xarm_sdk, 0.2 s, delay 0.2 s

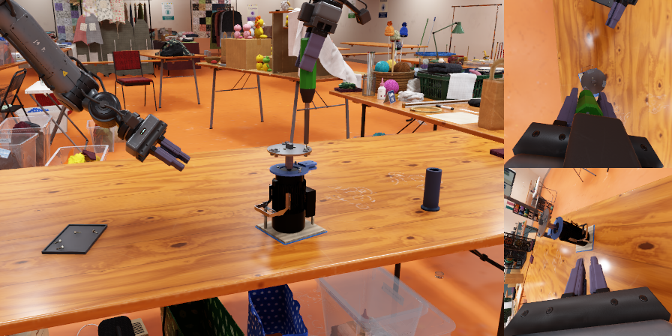R 176 -135 929, 56 61 -56, 21 -76 -62, 12. L 357 73 1150, -16 -30 -94, -88 48 -1, 37. Base. Camera 1160 -602 1236, -79 53 -29, 56 83 -1
right.set_servo_cartesian([175.5, -134.5, 928.5, -132.0, -33.1, -16.0])
right.set_gripper_position(113)
left.set_servo_cartesian([357.5, 73.4, 1150.4, -179.7, -20.0, -119.0])
left.set_gripper_position(332)
base.move(0.0, 0.0, 0.0)

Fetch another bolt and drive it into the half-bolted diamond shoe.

right.set_servo_cartesian([160.6, -163.2, 915.6, -135.6, -19.1, -23.6])
left.set_servo_cartesian([358.2, 73.3, 1152.0, -179.6, -20.0, -119.0])
left.set_gripper_position(0)
base.move(0.1, -0.2, 0.0)
